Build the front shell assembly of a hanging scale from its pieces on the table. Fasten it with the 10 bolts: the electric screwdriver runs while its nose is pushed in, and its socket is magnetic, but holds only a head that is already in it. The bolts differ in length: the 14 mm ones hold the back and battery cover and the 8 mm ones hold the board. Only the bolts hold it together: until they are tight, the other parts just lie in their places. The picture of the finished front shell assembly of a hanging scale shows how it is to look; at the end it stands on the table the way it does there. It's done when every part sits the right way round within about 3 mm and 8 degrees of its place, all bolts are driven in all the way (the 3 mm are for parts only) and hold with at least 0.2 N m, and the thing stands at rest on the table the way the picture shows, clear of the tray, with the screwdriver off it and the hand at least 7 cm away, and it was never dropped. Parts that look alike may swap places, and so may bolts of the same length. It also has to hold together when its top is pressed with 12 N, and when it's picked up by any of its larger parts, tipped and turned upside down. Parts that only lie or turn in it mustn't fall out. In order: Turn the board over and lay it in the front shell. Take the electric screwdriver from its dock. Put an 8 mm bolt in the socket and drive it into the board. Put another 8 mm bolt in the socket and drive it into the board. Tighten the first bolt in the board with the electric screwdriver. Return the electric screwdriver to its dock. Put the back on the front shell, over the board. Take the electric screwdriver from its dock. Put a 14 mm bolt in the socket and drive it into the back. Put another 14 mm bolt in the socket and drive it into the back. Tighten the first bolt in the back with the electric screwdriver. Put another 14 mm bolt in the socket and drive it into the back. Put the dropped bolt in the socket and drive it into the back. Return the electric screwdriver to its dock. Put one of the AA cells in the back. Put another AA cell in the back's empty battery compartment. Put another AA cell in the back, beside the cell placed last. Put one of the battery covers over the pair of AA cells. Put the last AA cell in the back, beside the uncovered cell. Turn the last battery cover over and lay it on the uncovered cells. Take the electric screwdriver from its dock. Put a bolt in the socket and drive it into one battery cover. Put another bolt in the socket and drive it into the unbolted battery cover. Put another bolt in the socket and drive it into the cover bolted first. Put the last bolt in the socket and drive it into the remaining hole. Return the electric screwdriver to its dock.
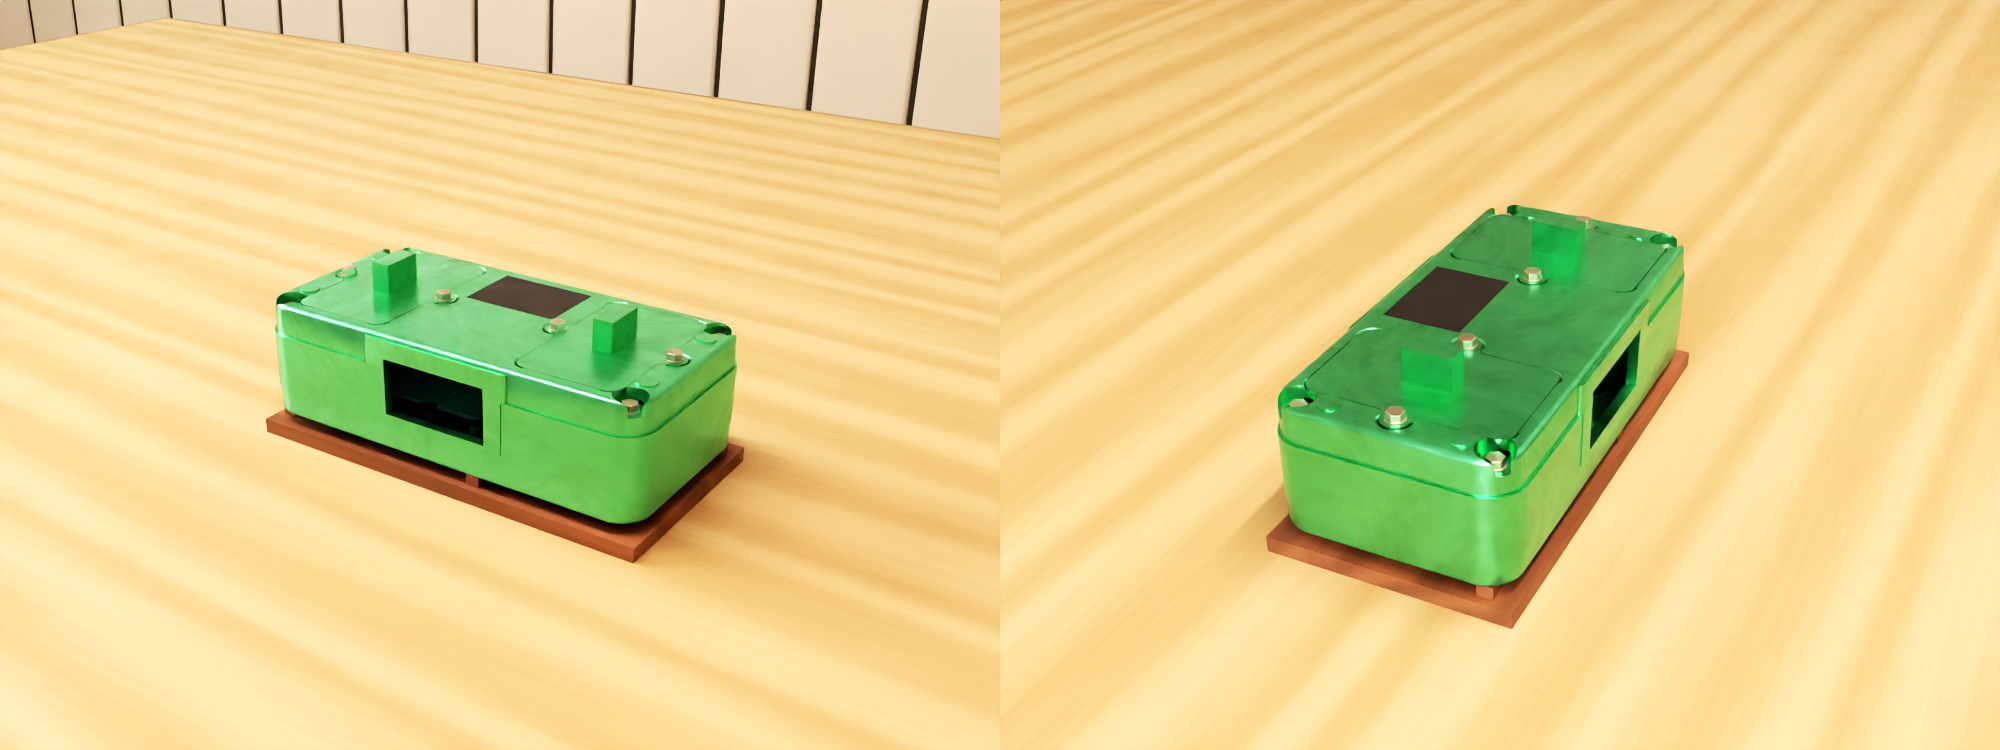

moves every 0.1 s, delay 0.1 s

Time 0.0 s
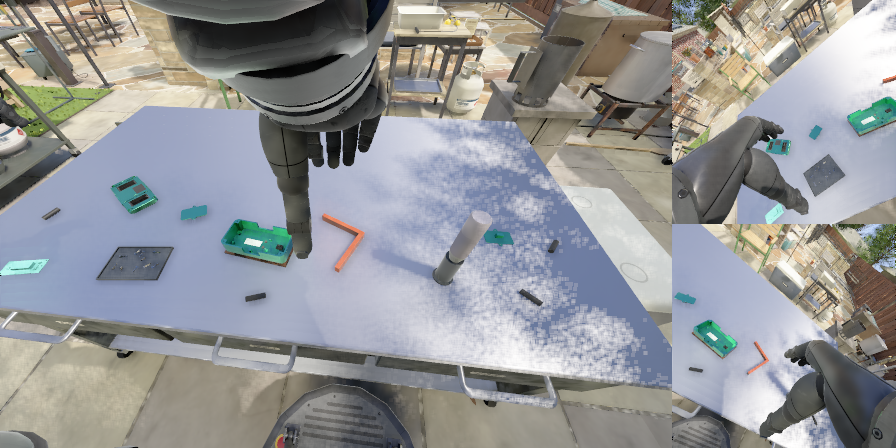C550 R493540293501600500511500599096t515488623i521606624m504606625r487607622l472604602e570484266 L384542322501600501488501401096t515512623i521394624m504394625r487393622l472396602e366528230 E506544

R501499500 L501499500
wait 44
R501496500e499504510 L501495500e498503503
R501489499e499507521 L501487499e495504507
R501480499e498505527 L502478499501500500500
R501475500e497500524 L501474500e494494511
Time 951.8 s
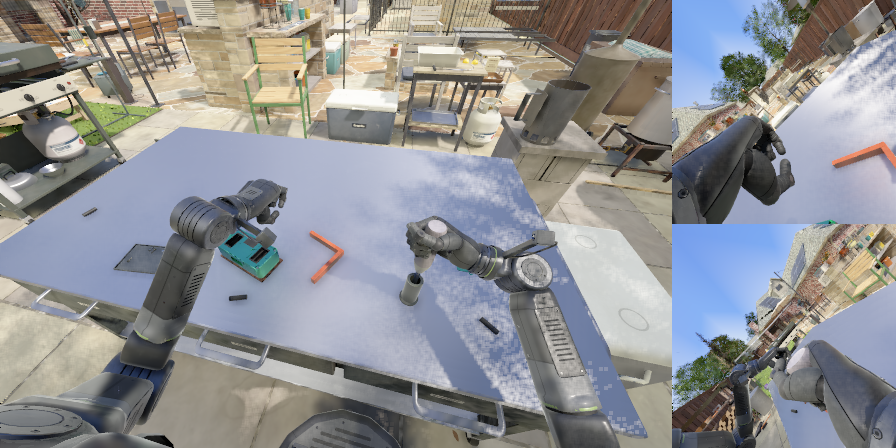C545 R530588323404494472473483595000t537565602i520535572m505533572r492529569l479528568e587624242 L464602364512588546459547422000t518464607i518442608m506457574r490460566l479461559e412621276 E514542

R500519499
R500514499r498512483
R500506499
hold
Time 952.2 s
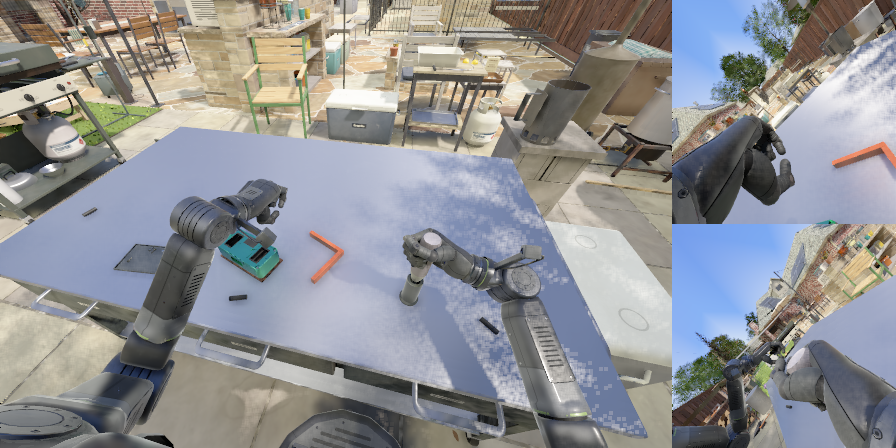C545 R530596323404494472473483595000t537565602i520535572m505533572r491528569l479528568e585626240 L464602364512588546459547422000t518464607i518442608m506457574r490460566l479461559e412621276 E514542

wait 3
Rl498513478
hold
R501500499
R501502499
R500503499
R500503499m500510485
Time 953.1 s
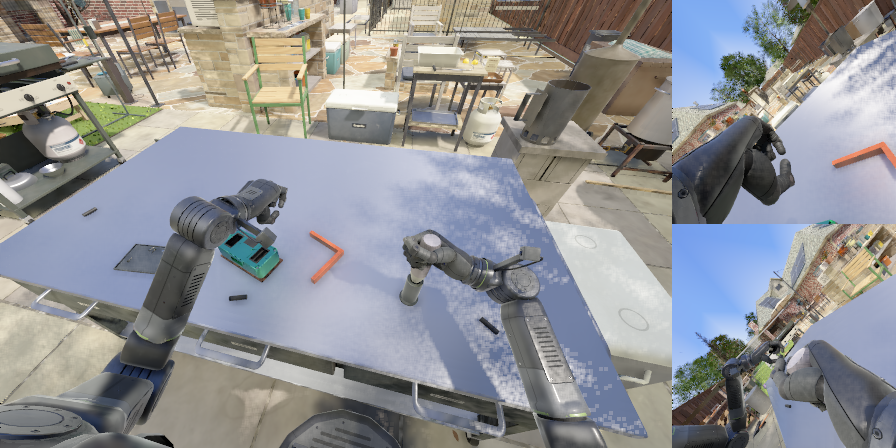C545 R531597323404494472473483595000t537565602i520535572m505533572r491528569l479528568e585626239 L464602364512588546459547422000t518464607i518442608m506457574r490460566l479461559e412621276 E514542

R500503499
R500504500
R500503499
R500503499
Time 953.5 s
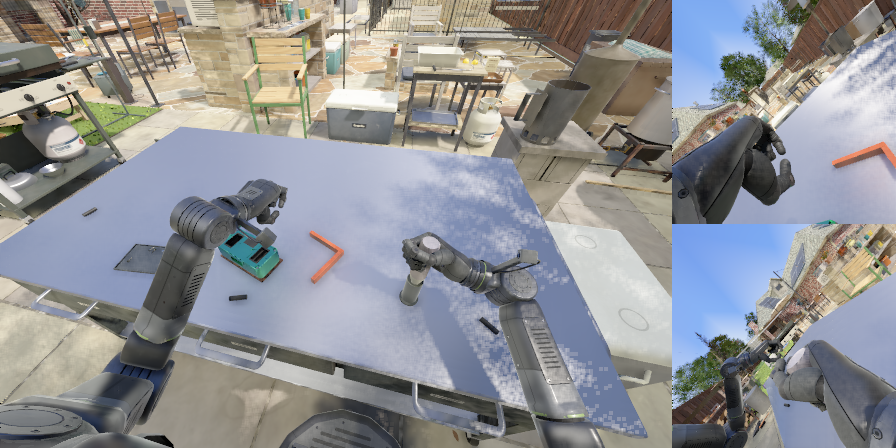C545 R531599324404494472473483595000t537565602i520535572m506533572r491528569l479528568e584626239 L464602364512588546459547422000t518464607i518442608m506457574r490460566l479461559e412621276 E514542

hold
Rl499513477
R500499498
hold
Rr499512483
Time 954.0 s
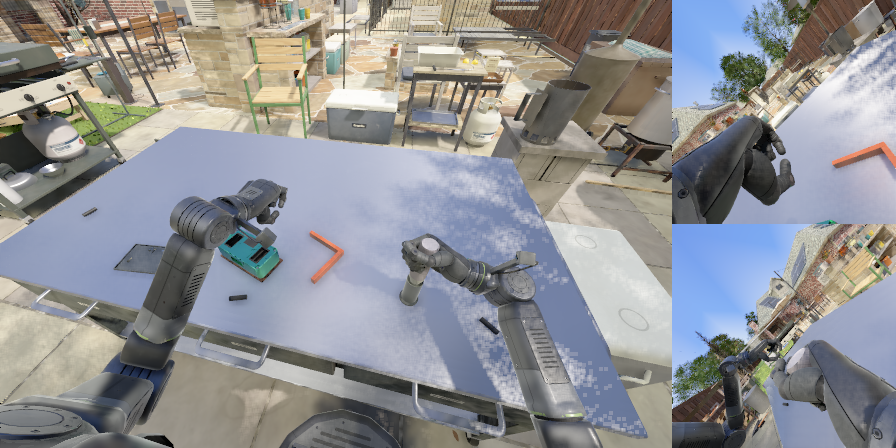C545 R531600324404495472473482595000t537565602i520535572m506533572r491528569l479528568e584627239 L464602364512588546459547422000t518464607i518442608m506457574r490460566l479461559e412621275 E514542

hold
R500499499499500500500t498500500i501506493m500505494r499507492l498509487
Rt499495505i501502502m500504498
Rt499478517i501505528m500505514r499504504l500506491
R500500499t491454523i502529549m499529542r498515532l500505511
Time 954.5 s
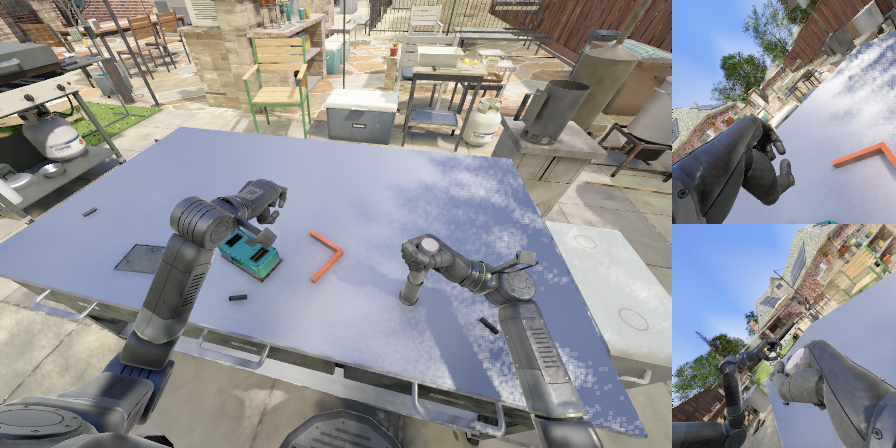C545 R531600324404495471473483595000t536560606i520536576m505535575r491530571l478530570e584626239 L464602364512588546459547422000t518464607i518442608m506457574r490460566l479461559e412621276 E514542

Rt482439515i502563545m499558549r496548550l497526534
Rt486449505i502557523m499564534r497570542l494561535
Rt488468497i499539501m500536510r499554518l494564519
R500499499t493486497i499514497m500517500l497546497
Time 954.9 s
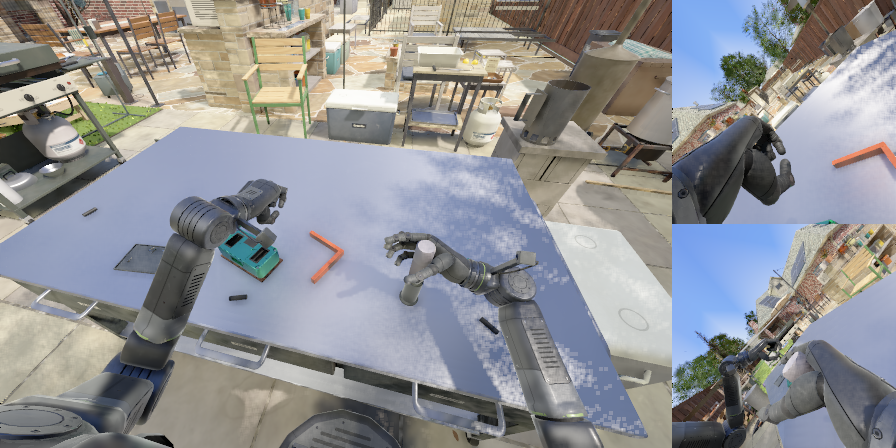C545 R531600324404495471473483595083t521497626i522596627m504595627r487587624l473573610e584626239 L464602364512588546459547422000t518464607i518442608m506457574r490460566l479461559e412621276 E514542

Rt495494498i499506498m500508499r500512498l501515495
Rl501507496
hold
R502499500
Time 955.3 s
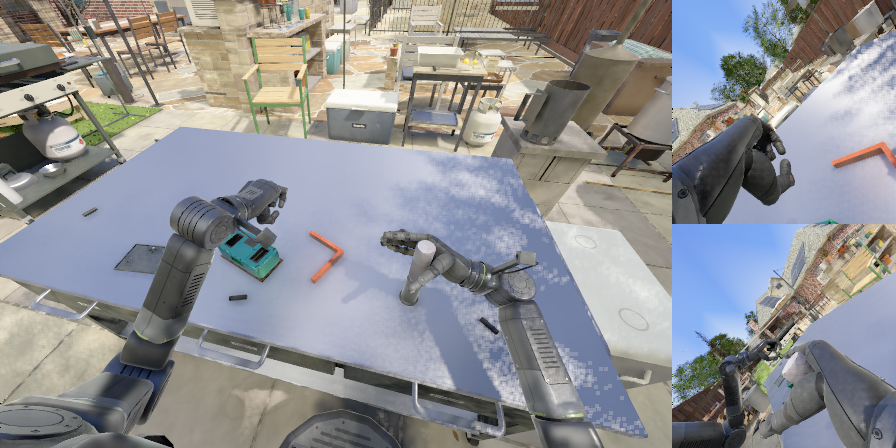C545 R531600324404495471473483595096t515488623i521605625m504605626r487605622l472601604e584627239 L464602364512588546459547422000t518464607i518442608m506457574r490460566l479461559e412621276 E514542

R506499501
R514500504
R525501507
R533500509
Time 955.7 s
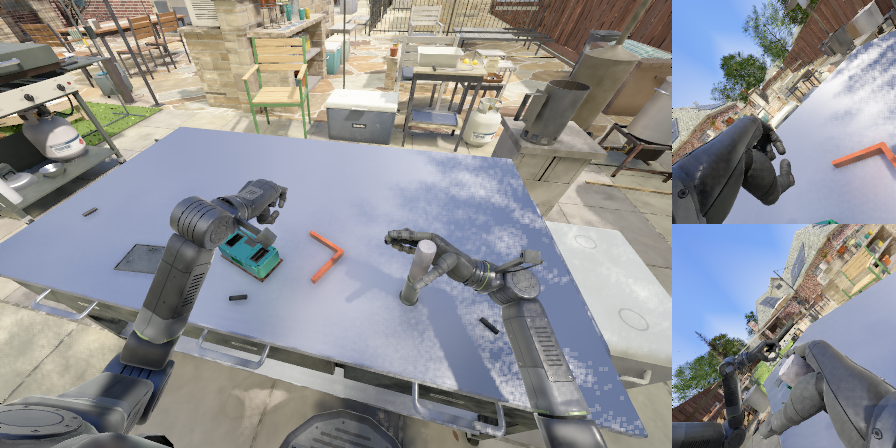C545 R534600325404495472473483595096t515488623i521605625m504606625r487607622l472602604e585626240 L464602364512588546459547422000t518464607i518442608m506457574r490460566l479461559e412621276 E514542

R538497510
R538494510
R537489509
R533487507
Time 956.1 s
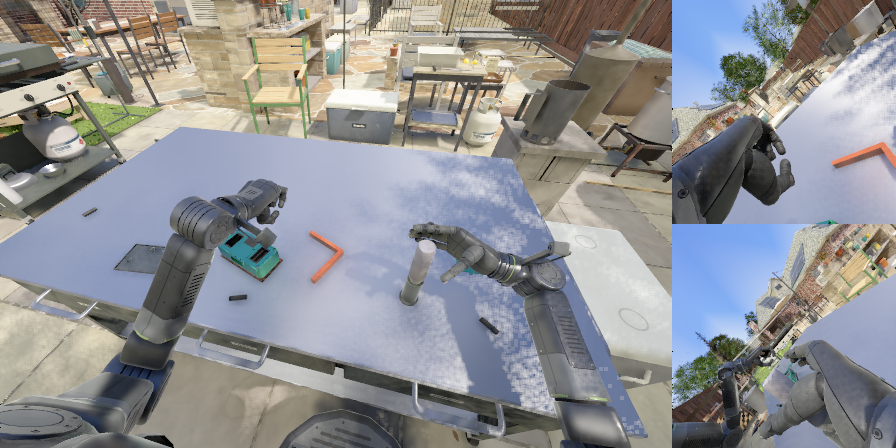C545 R547600328404495472473483595096t515488623i521605625m504606625r487607622l472602604e590622244 L464602364512588546459547422000t518464607i518442608m506457574r490460566l479461559e412621276 E514542

R525489504
R515493502
R506496501
hold
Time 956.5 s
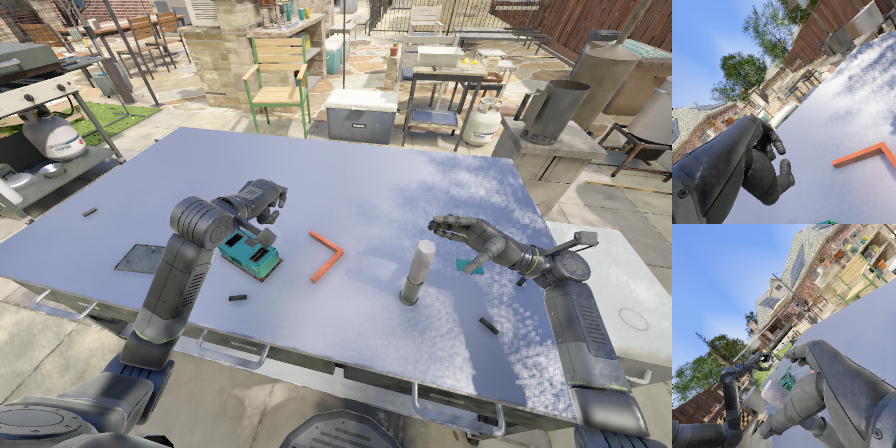C545 R558596330404495472473483595096t515488623i521605625m504606625r487607622l473602604e594618247 L464602364512588546459547422000t518464607i518442608m506457574r490460566l479461559e412621276 E514542

hold
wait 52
Rm500498500
Ri498501499m500477498r500487501l499500500
Ri496501499m500449480r500460494l502475506
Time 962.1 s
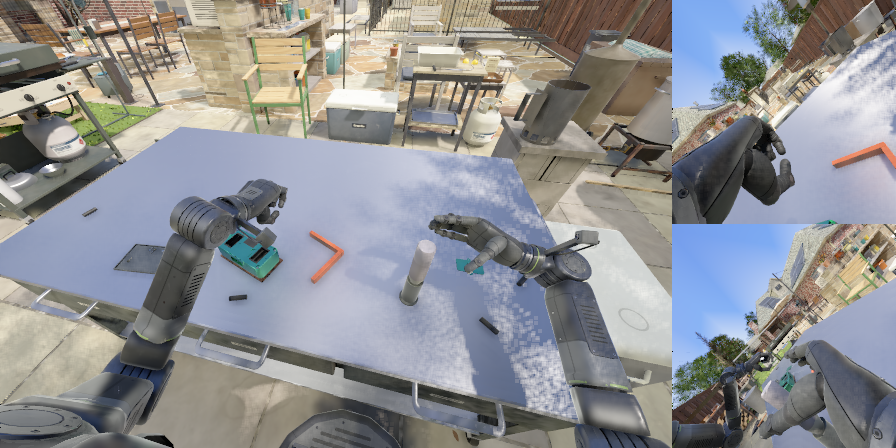C545 R558596331404495472473483595096t515488623i521605625m504604625r487606622l472602604e594618247 L464602364512588546459547422000t518464607i518442608m506457574r490460566l479461559e412621276 E514542

Ri495502499m501447461r502440468l506446492
Rm502466458r503451451l507442464
Rr502477455l504466454
Rr501496476l501492468
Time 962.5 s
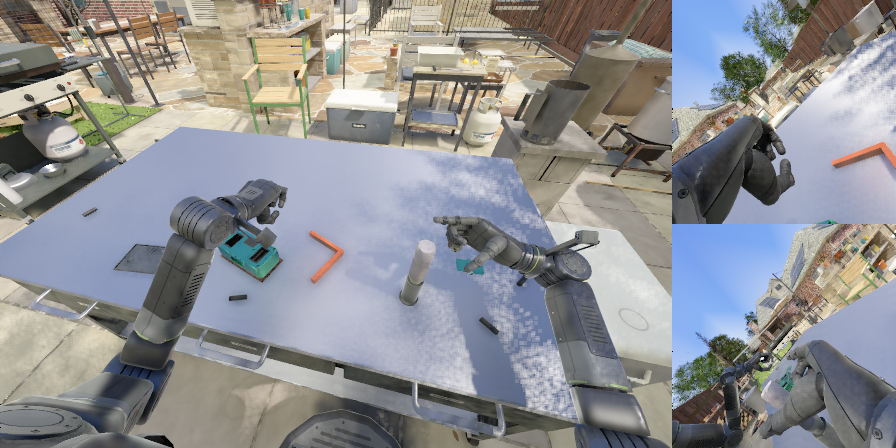C545 R558596331404495472473483595073t515488623i516605624m506545584r490541582l478540583e594618247 L464602364512588546459547422000t518464607i518442608m506457574r490460566l479461559e412621276 E514542

Rm500499494
Rm500500495l501500497
Rr500500498l501500498
Rr500500499
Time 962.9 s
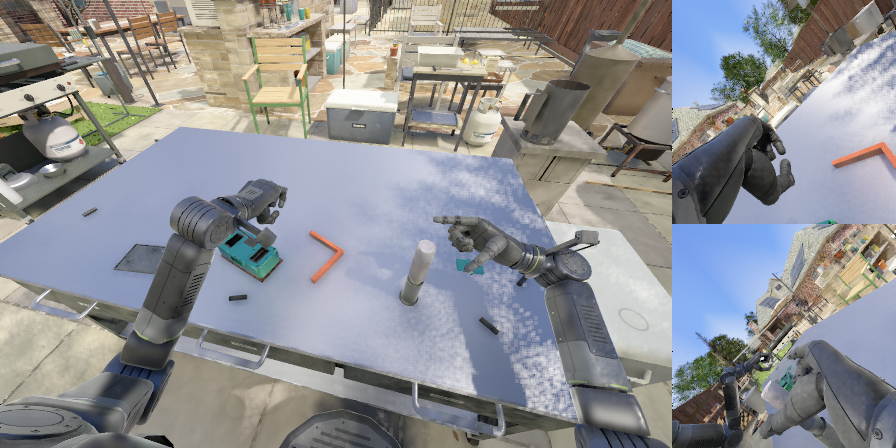C545 R558596331404495472473483595072t515488623i516606624m506544575r490540567l479538562e594618247 L464602364512588546459547422000t518464607i518442608m506457574r490460566l479461559e412621276 E514542

hold
Rl500501499
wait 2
R501499498500501500500t500509501i499496501l500500499
R505500497499502498500t500514502i499491502
R510502495498503496500t500514499i500489501
R519504491497505492500t500512494i500487497
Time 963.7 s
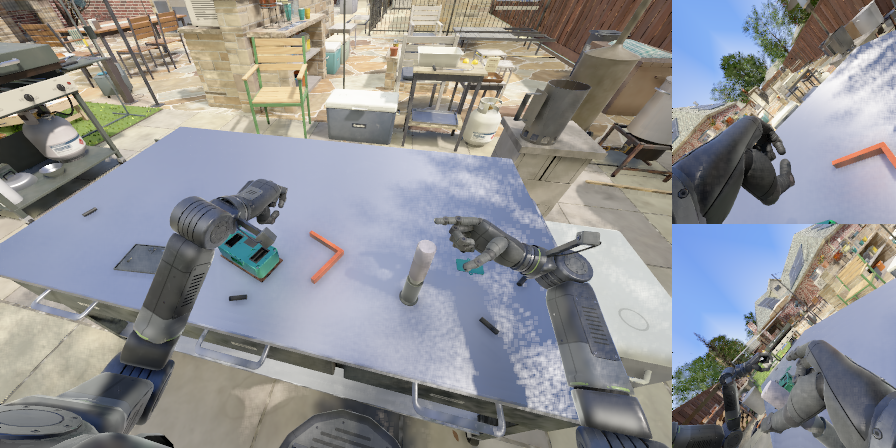C545 R558596330404495472474483595066t515493624i515603624m506544575r490540566l479539560e595618246 L464602364512588546459547422000t518464607i518442608m506457574r490460566l479461559e412621276 E514542

R527507487495508488500t500512487i500489493
R536508483493511484500t501511484i500488485
R541510481492512481500t501509488i501489485e536482462 L501499498
R546512479491514479500t501511494i501490490
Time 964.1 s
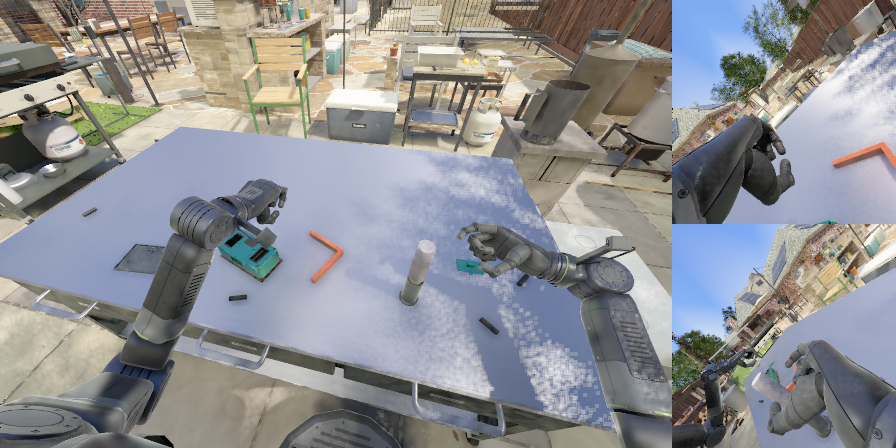C545 R568599326402509483482494598036t516513612i515583617m506544575r490540566l479539560e603616237 L464602364512588546459547422000t518464607i518442608m506457574r490460566l479461559e412621275 E514542

R547512478491514478500t501510498i502490497
R547512477491514478500t500505499i500498499m500499499r500500499
R545512478491514478500t501510497i501493497m500500497r500500497l500501498
R545513478490514478500t502517494i503486493l501500497 L500499500
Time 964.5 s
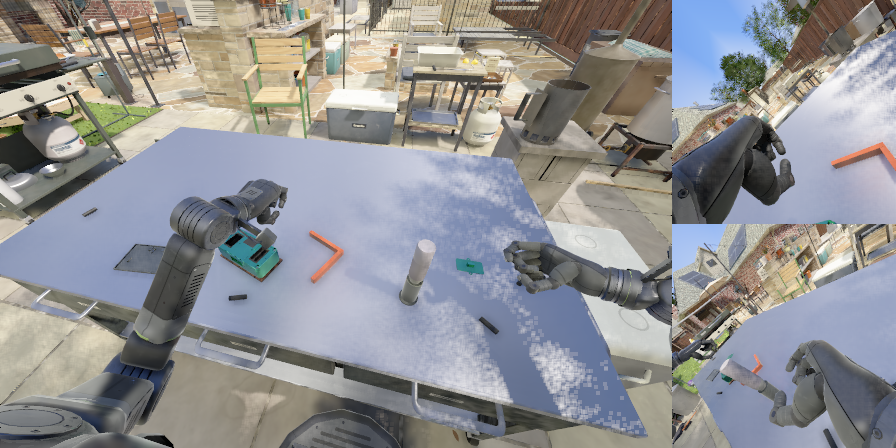C545 R584604319406533497499507600019t517523606i517572608m506544575r490540566l479539560e617606221 L464602364512588546459547422000t518464607i518442608m506457574r490460566l479461559e412622276 E514542

R544512479491514478500t502520492i503483492m501500497r500500497l501500497
R545513479491514478500t502515494i502487495m501500497r500500497l501501497 L500499499
R545513479491515478500t499486506i498509506m500500502r500500502l500500502 L500500499
R544513479490515478500i498511506m500500502r500500502l500500502
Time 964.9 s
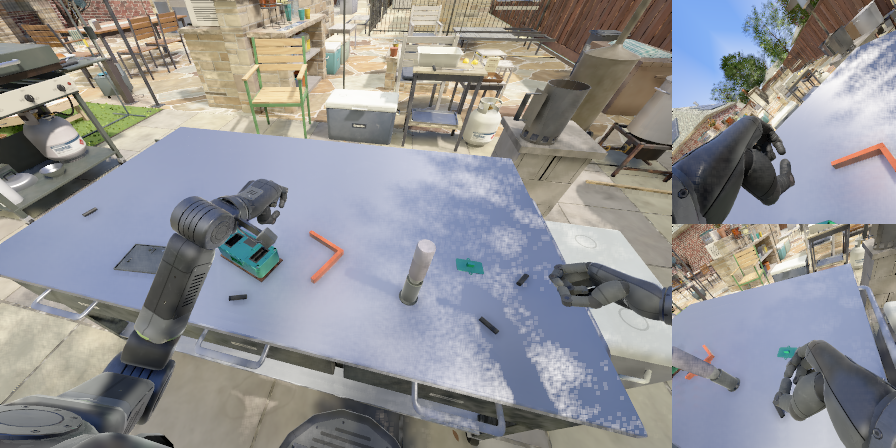C545 R603611311420560509523517596000t518542600i520557600m506544571r490540563l479539557e625592206 L464602364512588546459547422000t518464607i518442608m506457574r490460566l479461559e412622276 E514542

R543512480490514478500t499485505i498511506 L500500500
R542512481490514478500i499504502m500500502r500500502l500500502 L500500500
R541513482491514478500 L501500500
R543514481490514478500
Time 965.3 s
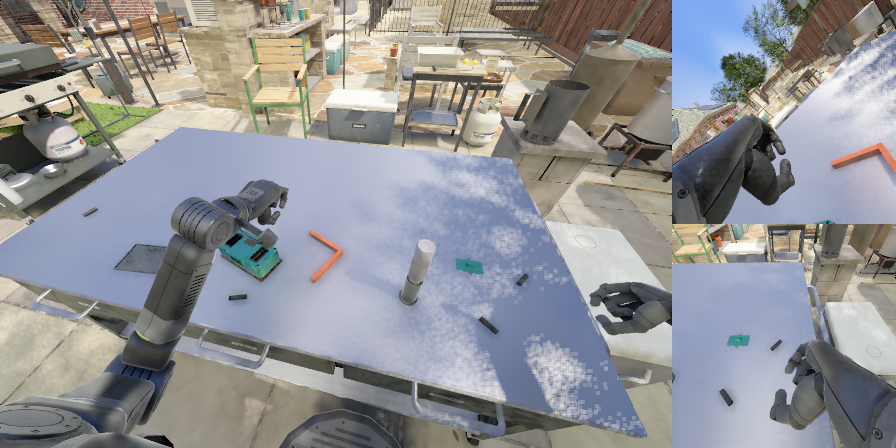C545 R624618302448584513550518584015t517526606i517568608m507544573r490540565l479539558e628580197 L465602363512588546459547422000t518464607i518442608m506457574r490460566l479461559e412622276 E514542

R544515481490514478500
R543515482490514478500
R539515484491514479500
R535512485492512482500
